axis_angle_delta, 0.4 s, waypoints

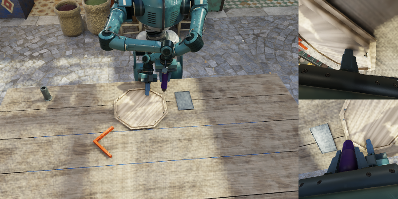R 432 -20 184, 0 0 -100, -1 -100 0, 34. L 384 -113 27, 65 -9 -76, -22 92 -31, 0. Base. Camera 1358 -194 1064, -66 6 -75, 9 100 0

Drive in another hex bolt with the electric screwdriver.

right position: 0.1 0.0 -0.5; rotation: -0.27 0.83 -0.49 0.2; gripper: 0.0
left position: 0.0 0.1 -0.8; rotation: -0.05 1.00 0.07 0.9
